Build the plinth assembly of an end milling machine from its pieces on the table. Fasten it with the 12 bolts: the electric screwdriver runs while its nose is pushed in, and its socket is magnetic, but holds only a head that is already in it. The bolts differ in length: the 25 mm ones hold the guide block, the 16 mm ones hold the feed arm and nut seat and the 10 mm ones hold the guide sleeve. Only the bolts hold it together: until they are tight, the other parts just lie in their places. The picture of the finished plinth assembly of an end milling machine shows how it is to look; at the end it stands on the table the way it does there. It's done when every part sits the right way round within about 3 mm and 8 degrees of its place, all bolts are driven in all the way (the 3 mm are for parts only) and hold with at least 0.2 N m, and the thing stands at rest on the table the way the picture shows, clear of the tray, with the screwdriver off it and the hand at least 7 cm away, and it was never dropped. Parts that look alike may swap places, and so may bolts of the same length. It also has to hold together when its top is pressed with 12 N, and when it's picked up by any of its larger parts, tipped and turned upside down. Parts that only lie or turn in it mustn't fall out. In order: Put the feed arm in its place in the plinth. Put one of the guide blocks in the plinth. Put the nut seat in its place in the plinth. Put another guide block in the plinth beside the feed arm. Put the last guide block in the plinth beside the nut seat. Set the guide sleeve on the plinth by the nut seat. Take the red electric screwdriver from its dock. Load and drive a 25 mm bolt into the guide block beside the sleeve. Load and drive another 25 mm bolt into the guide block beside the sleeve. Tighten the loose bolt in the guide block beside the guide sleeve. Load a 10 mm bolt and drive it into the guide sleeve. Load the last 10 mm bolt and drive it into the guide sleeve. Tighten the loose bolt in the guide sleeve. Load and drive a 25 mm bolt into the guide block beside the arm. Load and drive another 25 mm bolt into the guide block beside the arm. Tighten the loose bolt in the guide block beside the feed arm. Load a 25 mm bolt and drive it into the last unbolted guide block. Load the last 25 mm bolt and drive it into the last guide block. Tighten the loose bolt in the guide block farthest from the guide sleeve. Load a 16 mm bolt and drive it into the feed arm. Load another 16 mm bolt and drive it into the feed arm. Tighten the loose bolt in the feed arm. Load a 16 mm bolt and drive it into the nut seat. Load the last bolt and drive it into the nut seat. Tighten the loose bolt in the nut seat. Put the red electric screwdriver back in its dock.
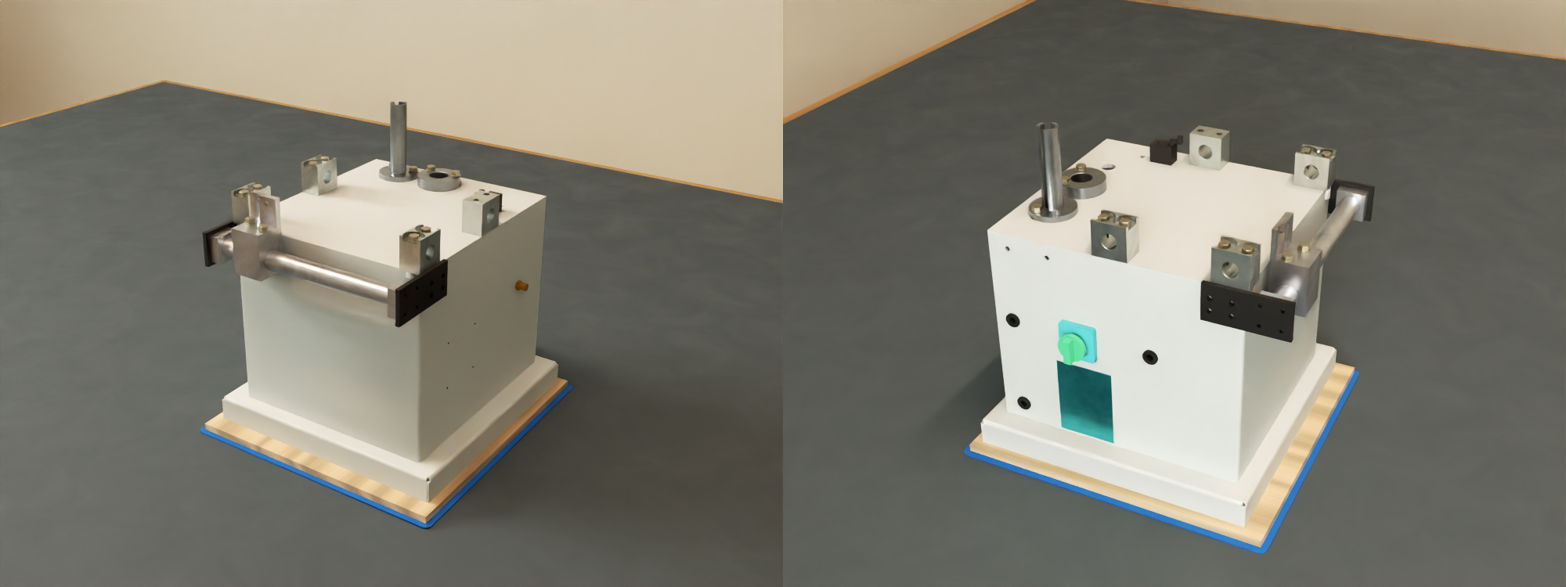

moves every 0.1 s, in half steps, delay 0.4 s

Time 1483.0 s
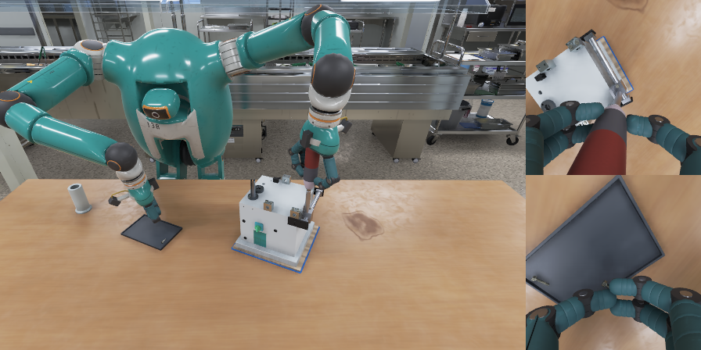C533 R420647417511598519447490584000t500494629i512504630m488504630e345567425 L526592385495599512553513416021t500519628i512483630m488479629e535522452

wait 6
Lm500510496
hold
hold
hold
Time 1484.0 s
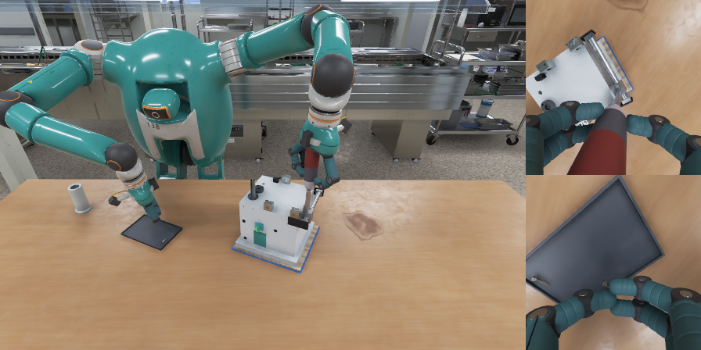C533 R420647417511598519447490584000t500494629i512504630m488504630e345567425 L526592385495599512553513416021t500519628i512483630m488479629e535522452

hold
hold
hold
hold
hold
hold
hold
hold
hold
hold
hold
hold
hold
hold
hold
hold
hold
hold
hold
Li500511494
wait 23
R504498495501494494500 L501504502
R511494491500486486500 L501500502
R522486483498474472500 L501490502
R537476476494460458500 L501478502
R542470469490452449500 L500468500
R543470471487448444500 L496458501
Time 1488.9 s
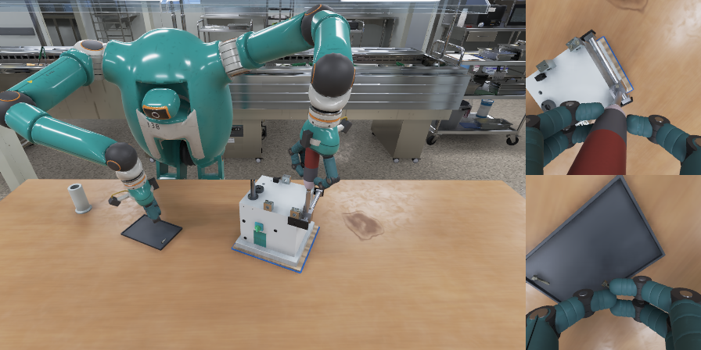C533 R420646417512597519446490583000t500494629i512504630m488504630e344567425 L526592385495599512553513416021t500519628i512483630m488479629e535522452

R544472473481450443500 L482468502m500510495
R548472470477452441500 L463476503
R548470468473454441500 L441482501e484480494
R547470469467458440500 L419488501
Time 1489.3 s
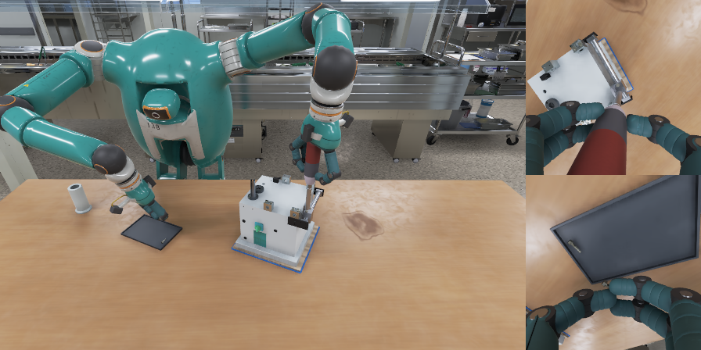C533 R429641411537590522423516562000t500494629i512504630m488504630e340573428 L527586385495599512553513416021t500520629i512483630m488479630e535520452

R547470469463462441500 L407490502
R547470466460466440500 L406486503
R549474469457470440500 L405488501
R550474467453476440500 L405492501
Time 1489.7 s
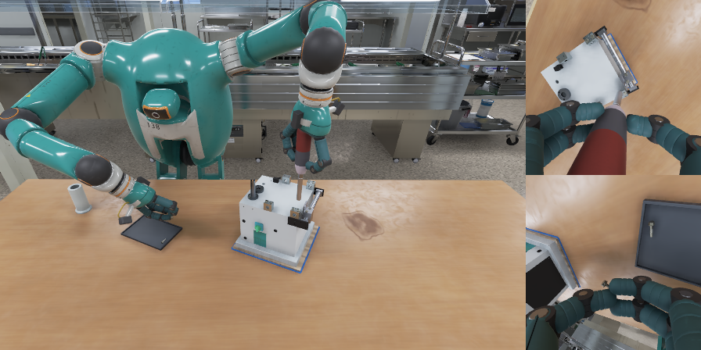C533 R440634405564573526423558527000t500494629i512504630m488504630e340584431 L517582385495599512553513416021t500520629i512483630m488479630e532517451

R550472467451480441500 L407492502e458482477
R551472468448484441500e564542517 L406492503501498502500
R548476470448490444500 L410494505e457490476
R548458468445496443500e584502518 L410476502
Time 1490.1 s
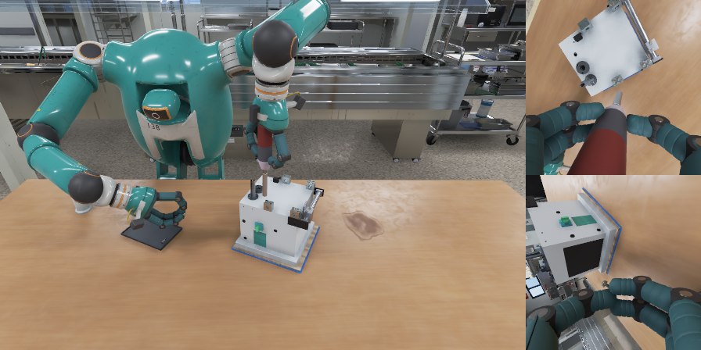C533 R449628399582550526449586493000t500494629i512504630m488504630e346593434 L499580386495599512553513416021t500520629i512483630m488479630e527514449

R538496482460498455500 L431506505e463504474
R529472483468500466500e563476508 L448480498
R515516497484502484500 L477516501e486514483
R508484494e519478504 L488486496
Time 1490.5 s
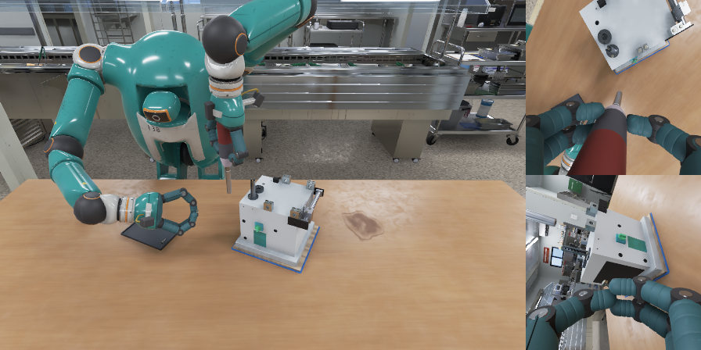C533 R462619390596517523496587451000t500494629i512504630m488504630e363604437 L476577387495599512554513417021t500520629i512483630m488479630e515510442

Le503516491
hold
hold
hold
